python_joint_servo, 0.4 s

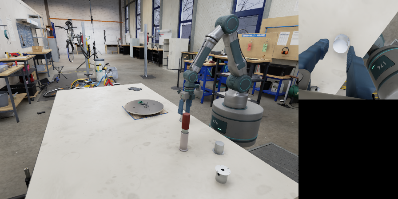R joints 9 19 133 1 28 -110, 407 -60 65, 1 0 -100, -98 -18 -1, 53. Torso joints 87. Base. Camera 1075 826 530, -37 -87 -33, -92 39 1
arm.servo_j([0.163, 0.324, 2.325, 0.011, 0.490, -1.915])
arm.gripper.move(0.053)
torso.move(0.087)
base.move(0.000, 0.000, 0.000)

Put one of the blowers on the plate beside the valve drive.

arm.servo_j([0.165, 0.383, 2.333, 0.012, 0.424, -1.910])
